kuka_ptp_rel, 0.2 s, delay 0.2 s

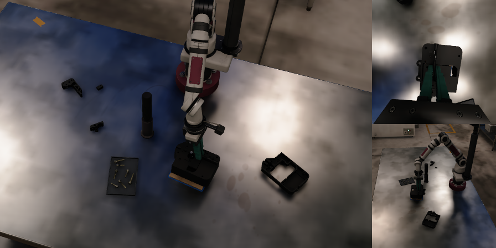R joints -11 33 106 3 45 86, 393 113 94, 2 17 -98, 99 -15 0, 7. Camera 1371 277 1568, -59 -13 -80, -29 96 5

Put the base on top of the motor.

PTP_REL {A1 0.01, A2 0.19, A3 -0.29, A4 -0.23, A5 0.45, A6 -0.14}
GRIP(40.1)
